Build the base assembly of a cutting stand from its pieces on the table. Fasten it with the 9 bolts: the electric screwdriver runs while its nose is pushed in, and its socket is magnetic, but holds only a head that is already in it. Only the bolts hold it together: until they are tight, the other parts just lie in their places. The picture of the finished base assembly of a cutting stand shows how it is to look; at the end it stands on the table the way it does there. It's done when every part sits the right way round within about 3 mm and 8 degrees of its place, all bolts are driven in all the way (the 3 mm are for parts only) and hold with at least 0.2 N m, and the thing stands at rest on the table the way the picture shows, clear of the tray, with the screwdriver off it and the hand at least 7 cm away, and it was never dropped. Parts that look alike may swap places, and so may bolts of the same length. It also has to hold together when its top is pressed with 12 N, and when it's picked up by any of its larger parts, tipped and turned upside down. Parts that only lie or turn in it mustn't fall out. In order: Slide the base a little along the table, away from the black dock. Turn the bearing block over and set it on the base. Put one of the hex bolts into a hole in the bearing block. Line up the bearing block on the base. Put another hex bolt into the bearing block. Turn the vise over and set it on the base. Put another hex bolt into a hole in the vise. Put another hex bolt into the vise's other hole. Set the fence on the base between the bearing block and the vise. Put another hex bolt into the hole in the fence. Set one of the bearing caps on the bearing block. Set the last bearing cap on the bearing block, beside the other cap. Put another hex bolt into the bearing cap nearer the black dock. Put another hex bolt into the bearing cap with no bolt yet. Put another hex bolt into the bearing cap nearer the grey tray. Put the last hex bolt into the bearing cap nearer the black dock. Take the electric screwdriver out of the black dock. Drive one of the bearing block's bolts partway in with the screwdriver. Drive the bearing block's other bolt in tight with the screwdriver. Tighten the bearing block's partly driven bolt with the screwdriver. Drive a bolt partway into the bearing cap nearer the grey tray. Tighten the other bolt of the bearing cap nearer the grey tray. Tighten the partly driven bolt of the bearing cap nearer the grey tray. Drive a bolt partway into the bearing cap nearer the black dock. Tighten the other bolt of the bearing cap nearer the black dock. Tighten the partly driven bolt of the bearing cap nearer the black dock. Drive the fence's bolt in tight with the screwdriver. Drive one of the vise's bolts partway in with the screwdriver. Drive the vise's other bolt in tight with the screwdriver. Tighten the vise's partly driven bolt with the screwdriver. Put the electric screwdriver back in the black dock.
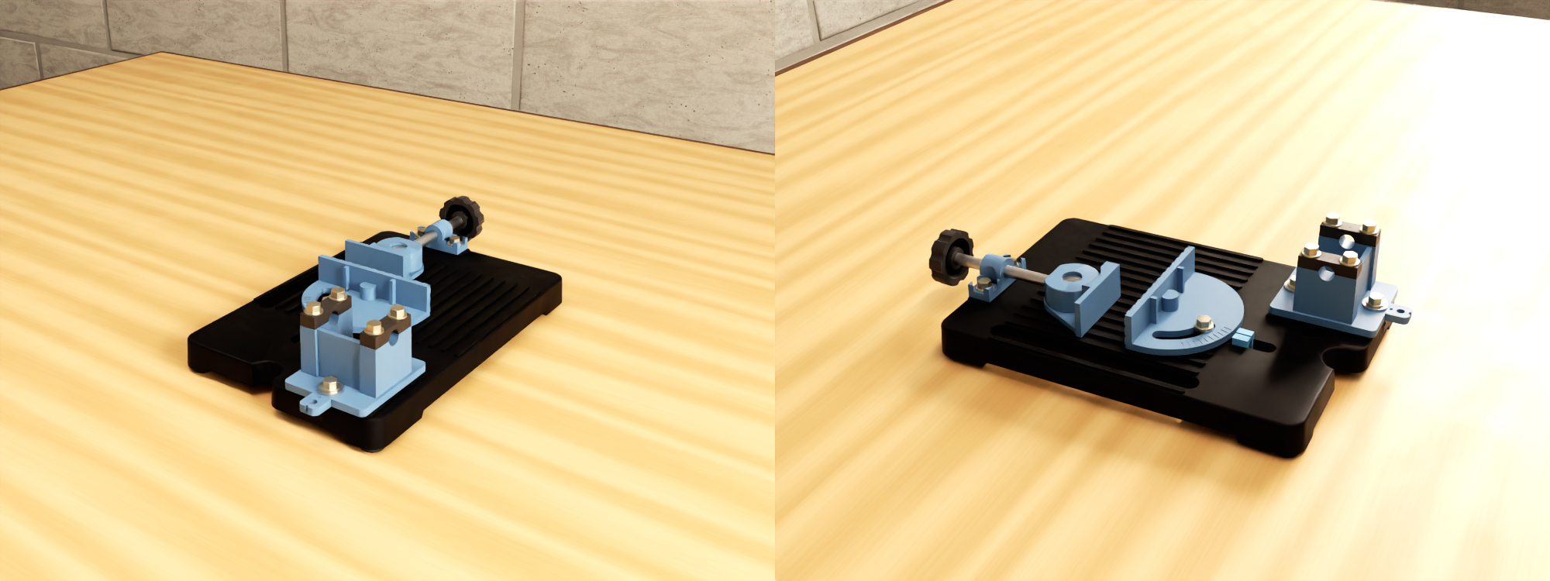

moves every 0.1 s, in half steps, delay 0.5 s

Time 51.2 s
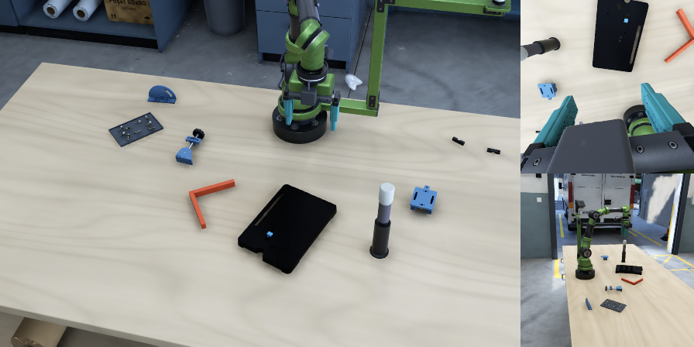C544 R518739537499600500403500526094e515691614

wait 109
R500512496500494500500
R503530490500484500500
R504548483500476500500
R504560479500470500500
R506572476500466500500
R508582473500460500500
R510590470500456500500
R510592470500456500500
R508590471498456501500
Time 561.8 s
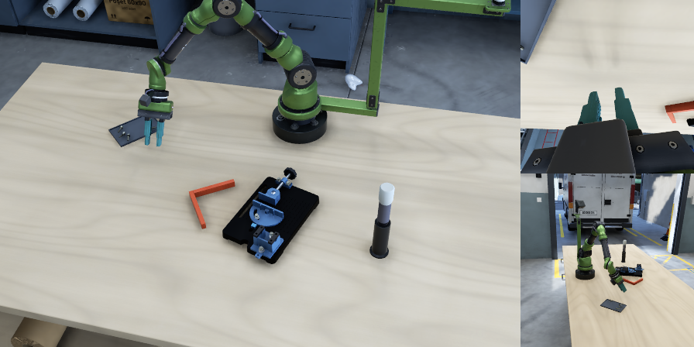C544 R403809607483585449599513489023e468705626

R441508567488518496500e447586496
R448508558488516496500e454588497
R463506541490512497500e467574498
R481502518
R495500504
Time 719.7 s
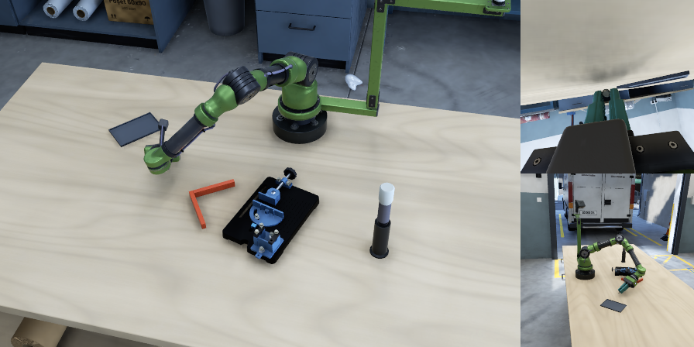C544 R414812608494554584400501492011e478732574

R544446439482488473500
R554466426481484469500
R560486420478482468500
R563498416477482468500
R561502415477480468500
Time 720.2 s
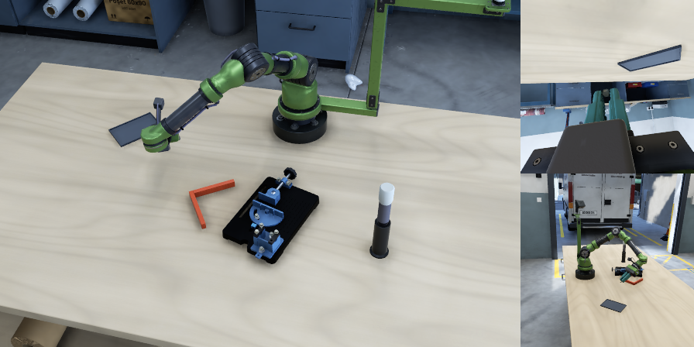C544 R418793603496559580401510488011e483721579

R561504415477480468500e514496498
R563504414475480469500
R563506414474478472500
R561504417472478474500
R563502416472476474500
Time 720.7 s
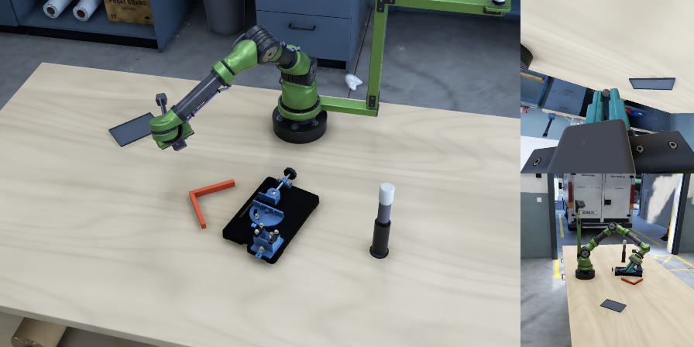C544 R432785583504574567411532469011e490713583

R563502414472476474500
R563502414471476477500
R563504416469476478500
R563504416469474478500
R563502414470474480500
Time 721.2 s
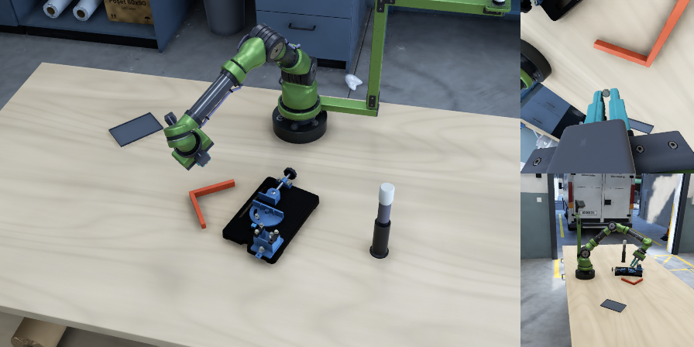C544 R451786557514587548433544440011e493712583

R563500414469474482500
R563500414467474483500
R560504418468476485500
R554508424469476487500e508516484
R547518434470478489500
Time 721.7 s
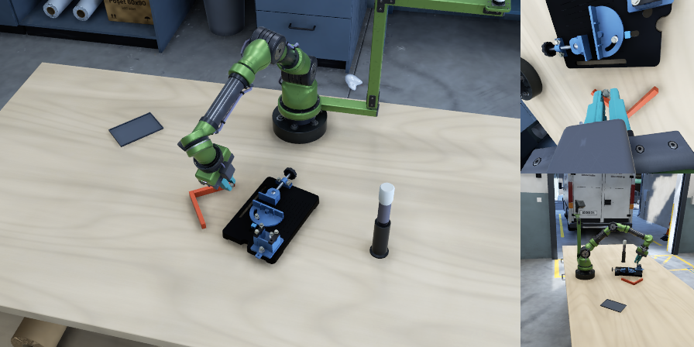C544 R469787533525593528460536416011e494714581

R533532448473482492500
R521540466481486495500
R508542484488492496500
R502538495493496499500
R500530500
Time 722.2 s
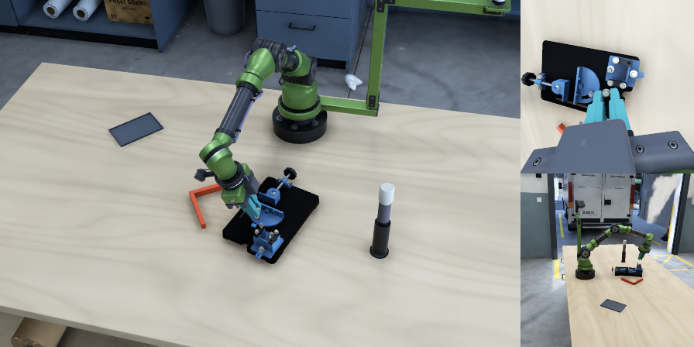C544 R484788513533594510485516402011e495717577

R500520500498500501500
hold
hold
hold
hold
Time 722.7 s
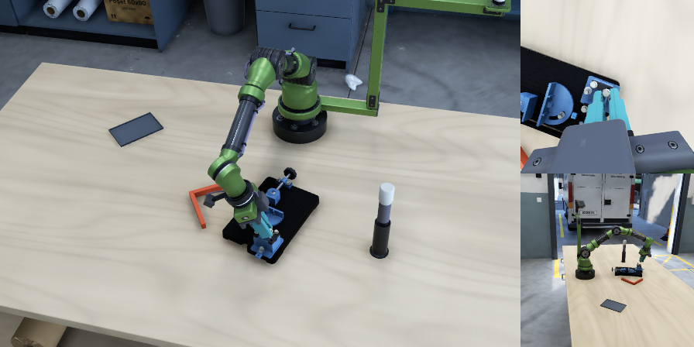C544 R489798504538593499497500400011e493721574

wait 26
R500502500
R500504500
R500504500
R500504500
R500504500
R501502502502498499500
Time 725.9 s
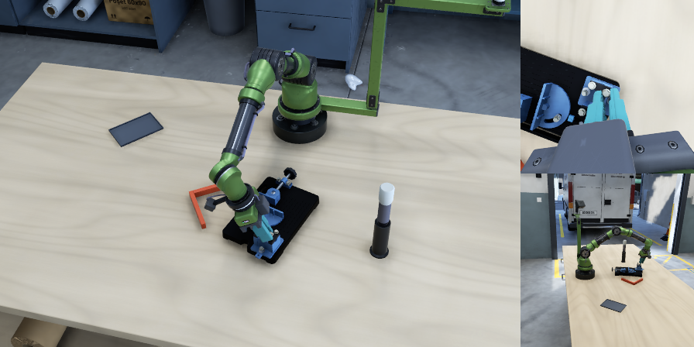C544 R489800504538593498497499400011e493721574

hold
R500500500499500496500
R499502498497502497500
R499500498496504501500
R500498500498502505500
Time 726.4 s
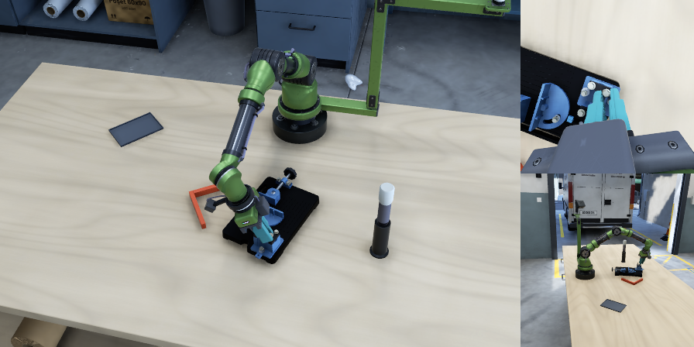C544 R489801505538593499497500400011e493722574

R500498500500498506500
R498500501503498503500
R498502501506498498500
R501502502
R502502499499500498500
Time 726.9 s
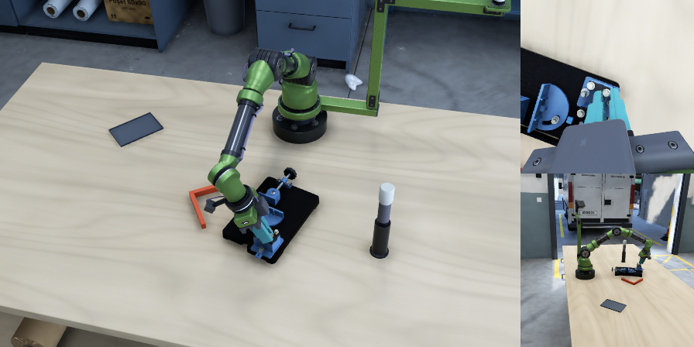C544 R489801504538592497496498400011e493720575

R500504500497502499500
R500502500
R502502499
R500506500
R500508500
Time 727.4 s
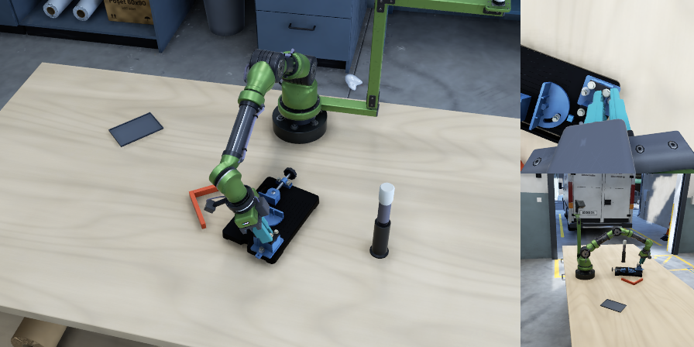C544 R489801505537593500497500400011e493722574

R500508500
R500506500
R500504500
hold
hold
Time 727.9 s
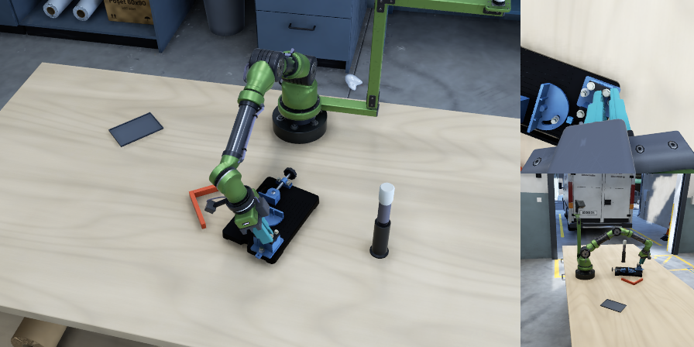C544 R489802505538593498497500400011e493722574

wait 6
R500500500498500501514
R500500500498500501504
R500500500500500500500
hold
hold
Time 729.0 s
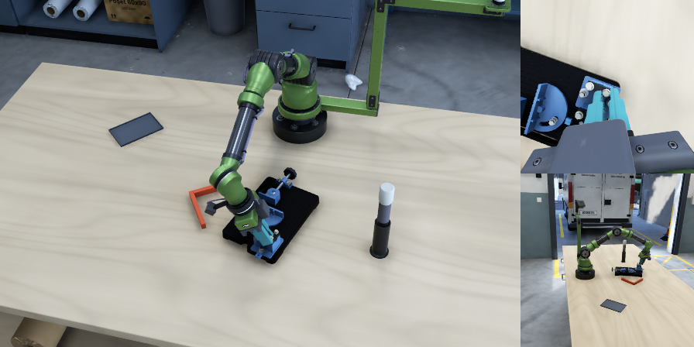C544 R489803505538593498497500400011e493722574

hold
hold
hold
hold
hold
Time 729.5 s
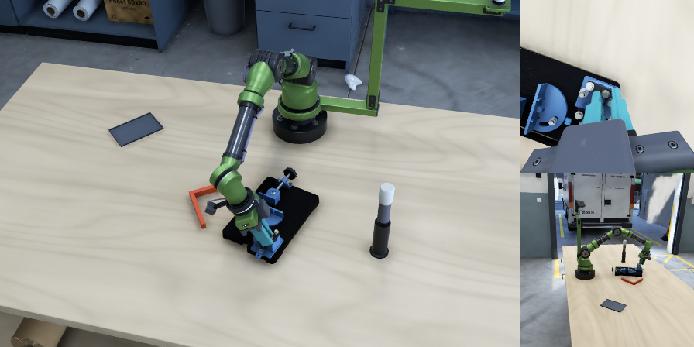C544 R489803505538593498497499400015e493722574

hold
hold
hold
hold
hold
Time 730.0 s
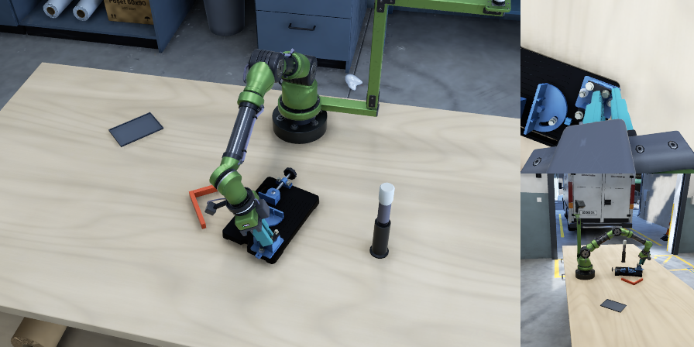C544 R489803505538593498497499400015e493722574

hold
hold
hold
hold
hold
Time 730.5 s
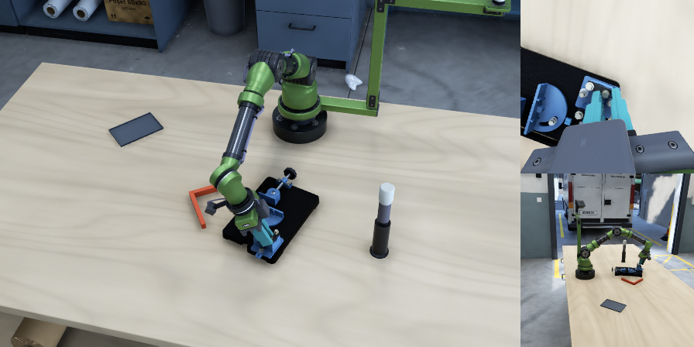C544 R489803505538593498497499400015e493722574

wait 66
R498490501
R496480501
R492468501
R491460504500500500540
R504462520503504501540
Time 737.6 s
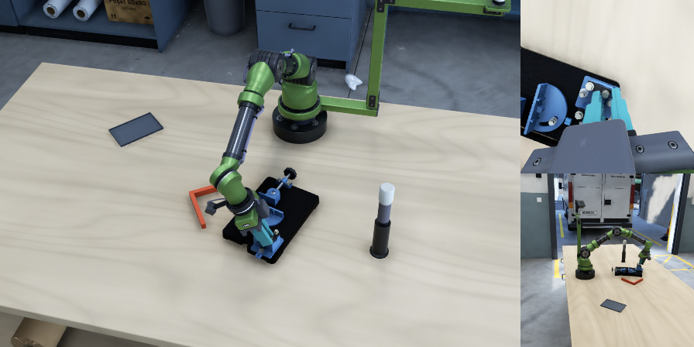C544 R489803505538593498497499400015e493722574

R521472541504510505540
R537474559505514507540
R545474568507516506536
R547474574507516506500
R550474575507516508500
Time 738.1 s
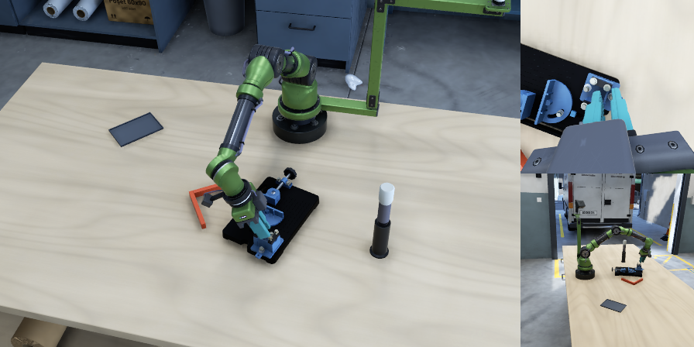C544 R488795507537593498495500400015e493718577

R553474573507518508500
R556472570507520508500
R563468561506520509500
R570464551506522510500
R576462534508526510500
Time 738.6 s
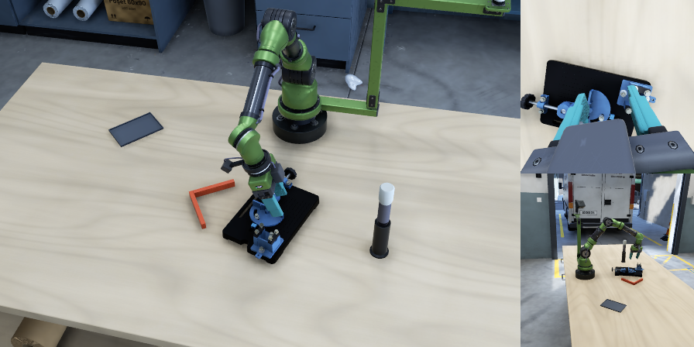C544 R499789523532595497482503402060e502704590

R580460515508526510500
R581462493506526510500
R581462472504526511500
R575466455504522509500
R568470444503520507500
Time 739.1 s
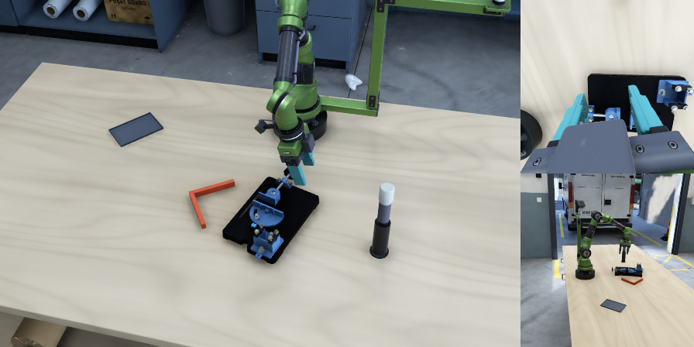C544 R516780540522597497462506408060e512693610

R564472435502520506500
R562474430502518506500e538532433
R558474429500518506500
R555476433500518506500
R549478439500516506500
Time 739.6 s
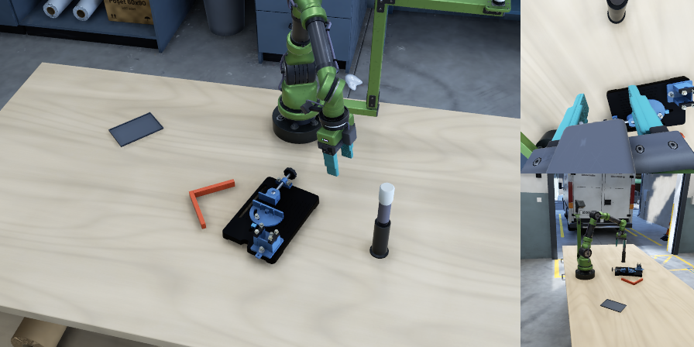C544 R539769532511599497440505420060e519694607

R542482449500512504500
R533486459499508503500
R524490469499506503500
R513494484
hold
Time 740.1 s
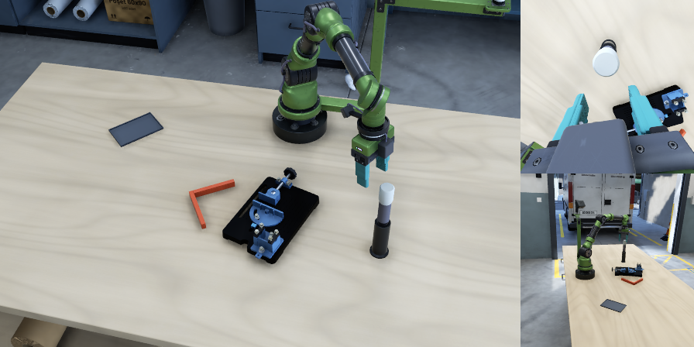C544 R554763515505600498427502431060e527702592

hold
hold
hold
hold
hold
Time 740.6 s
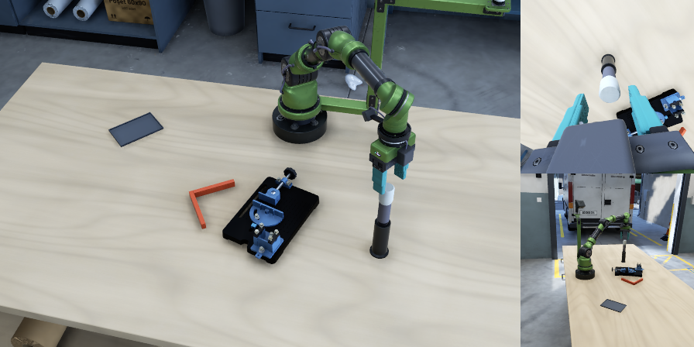C544 R560760507502600497423500436060e534713581

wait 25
R499502498500502500494
R497514499
R497530499
R497542499500502500504
R497552497
R497556499
R498556501
R500548500
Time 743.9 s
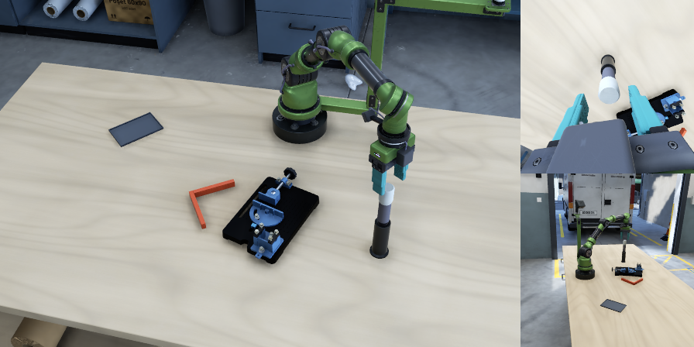C544 R560762506502600497423500436060e534712581

R500538500
R500528500
R501520502
R501510502
hold
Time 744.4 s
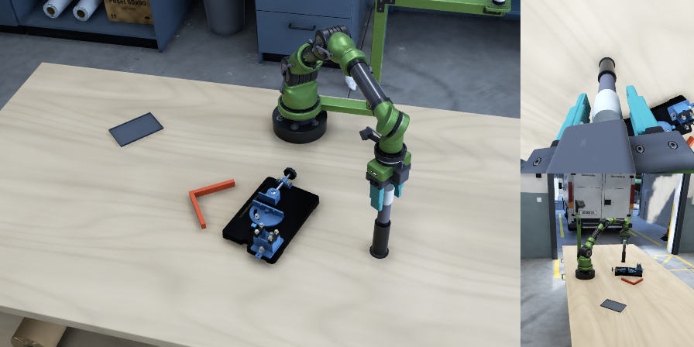C544 R560775506502600497422500437054e534712581

R500500500
R500500500500500500460
R500500500500500500460
R500500500500500500460
R500500500500500500460
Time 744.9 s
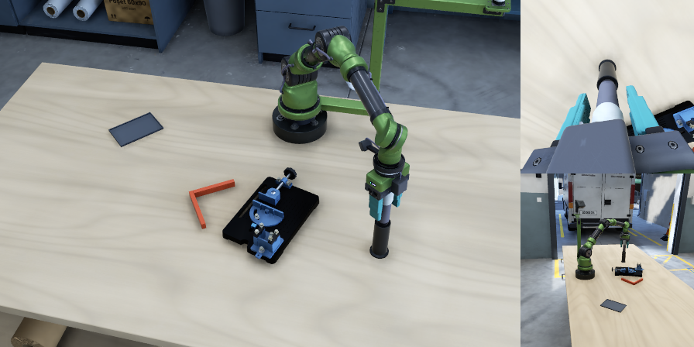C544 R560782506502600497422500437054e534713581

R500500500500500500466
hold
hold
hold
hold
hold
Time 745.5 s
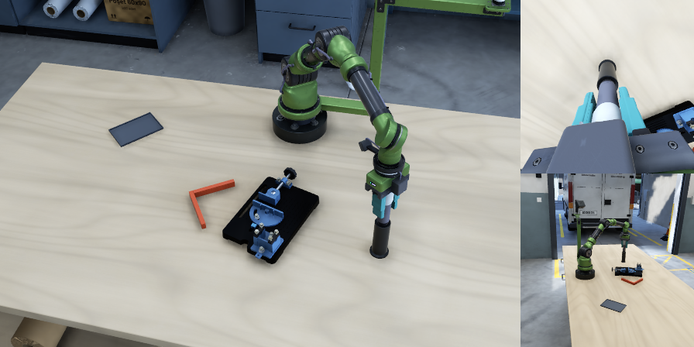C544 R560782506502600497422500437034e534713581

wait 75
R500494500
R500480500
R500464500
R500454500
R500446500
R499432498
R500420500500498500500
R502414499
R493416499500502500500
R474426500500506500500
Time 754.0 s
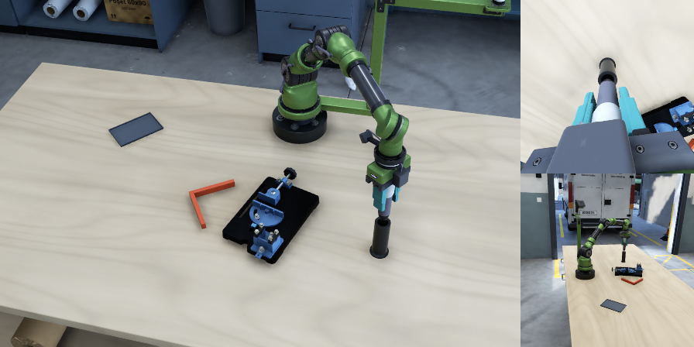C544 R560774506502600497422500437034e533712581

R448444499500512500500
R420472500500518500500
R404494502500522500500
R398502504500524500500
R397502507500524500500
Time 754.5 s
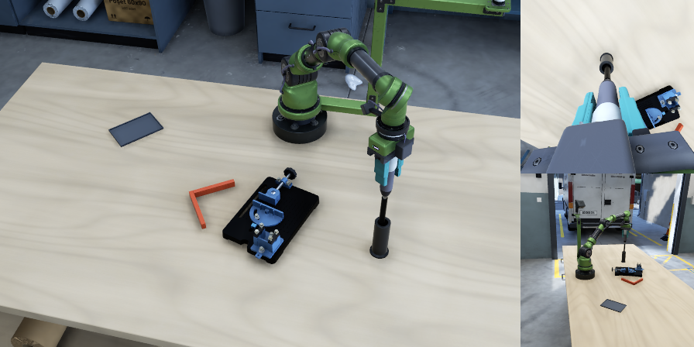C544 R557751506502600497422500438034e533714579

R399500511500522500500
R399498513501522502500
R398496515501524502500
R399496517500524500500
R399494521500522500500
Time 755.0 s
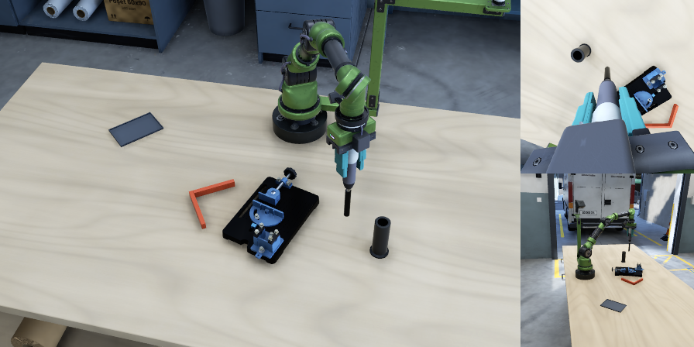C544 R532748507502600497411500455034e523707585

R408500522500520500500
R423512518500516500500
R447528513501512502500
R473546507
R493550503500502500500
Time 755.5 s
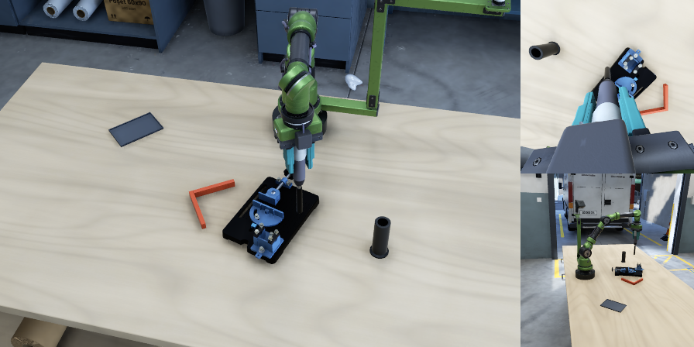C544 R504747512501600497403500476034e514702590

R498540501
R500524500
R502510499
hold
R500498500
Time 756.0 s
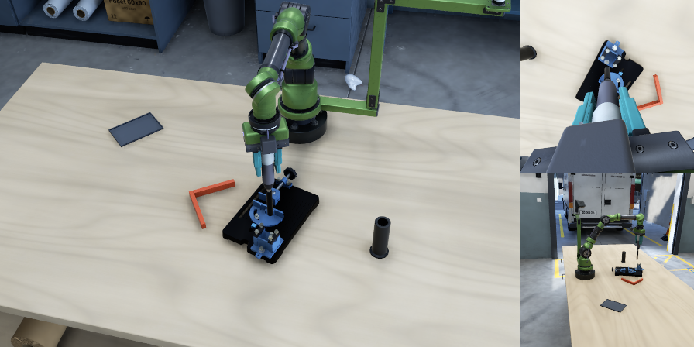C544 R491755515500600497401500485034e510701592

hold
hold
hold
hold
hold
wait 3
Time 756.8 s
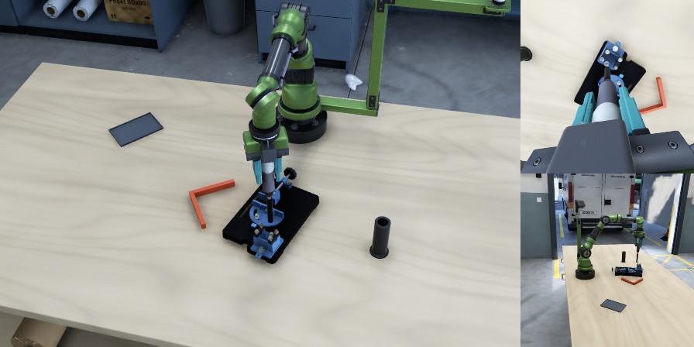C544 R491760515501600497401500485034e510701592

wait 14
R500504500
R499516503
R500524504
R501526504
R501524502
R500524500
R500524500
R500520500
R500512500
hold
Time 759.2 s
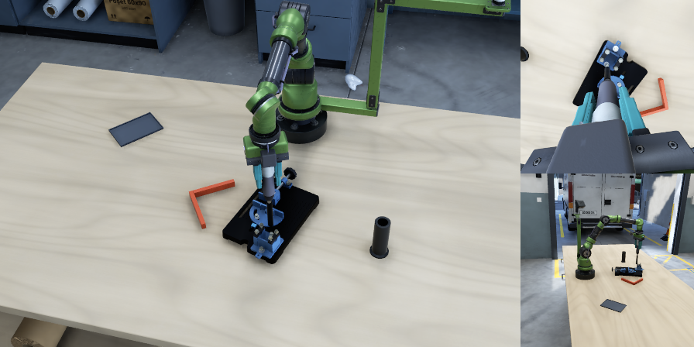C544 R491765515501600496401500485034e510701592

R500500500
hold
hold
hold
hold
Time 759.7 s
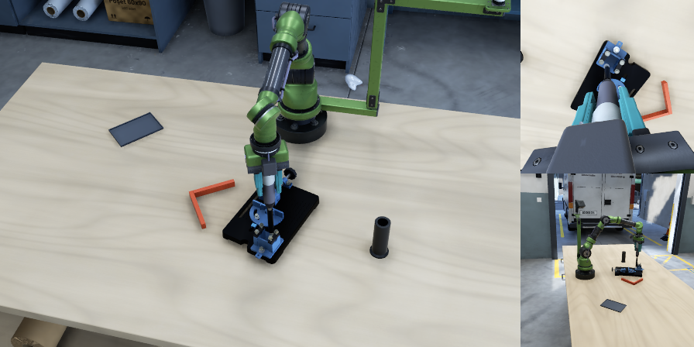C544 R491771515501600496401500485034e510701592

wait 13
R500502500
R500506500
R500506500
R500504500
R502502499
R504502499
hold
R504502499
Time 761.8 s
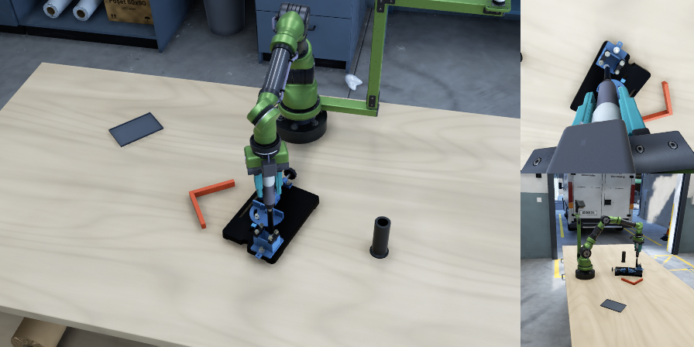C544 R491772515501600497401500485034e510702591

hold
hold
hold
hold
R500496500
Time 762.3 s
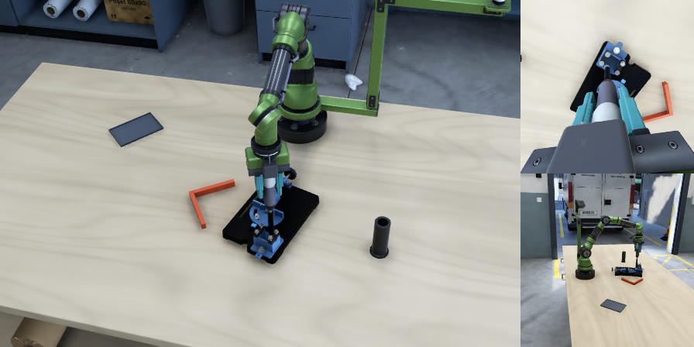C544 R492773515500600497401499485034e510702591

hold
hold
hold
hold
hold
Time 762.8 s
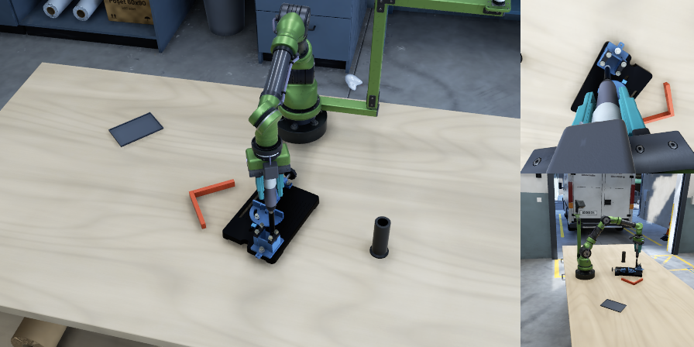C544 R492773515501600497401500485034e510702591

hold
hold
hold
hold
hold
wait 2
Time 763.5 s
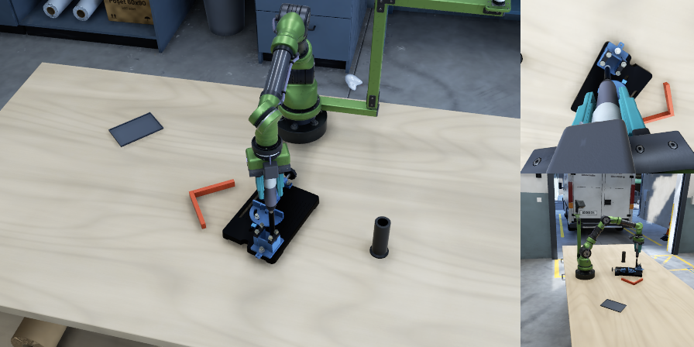C544 R492773515501600497401500485034e510702591

hold
hold
R500500500
R498504501
R498506501
R498506501
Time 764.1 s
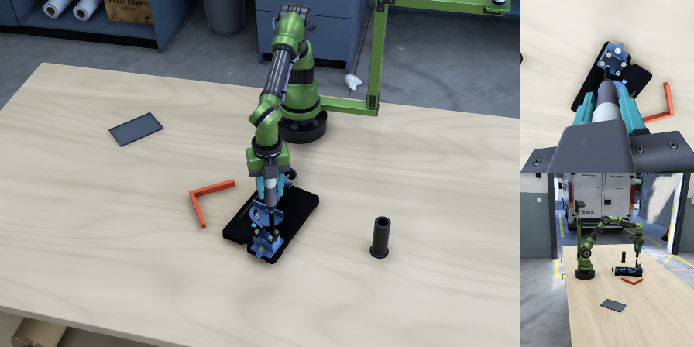C544 R492773515501600496401500485034e510702591

R500506500
hold
R500508500
hold
hold
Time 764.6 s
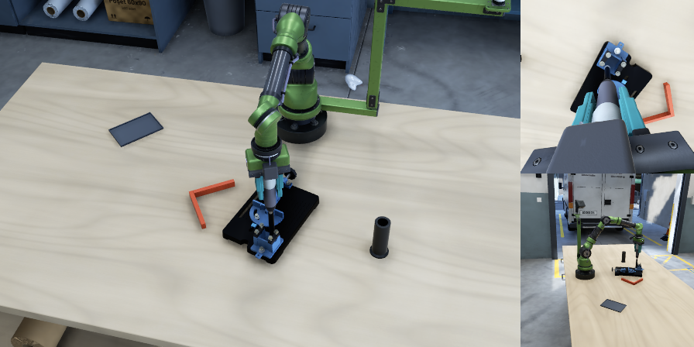C544 R492774515501600497401500485034e510702591

R501508502
hold
R500508500
hold
R502510499
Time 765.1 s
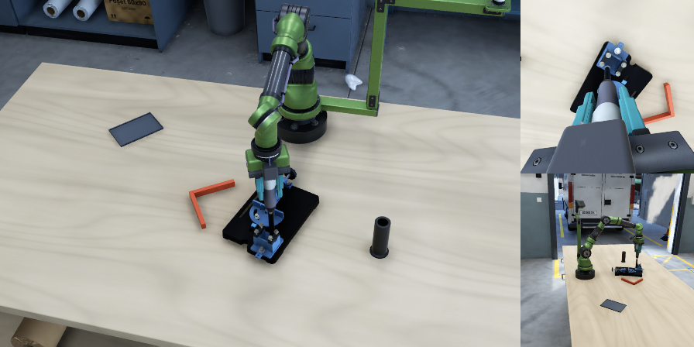C544 R492774515501600497401500485034e510702591

hold
R501508502
hold
hold
R500508500
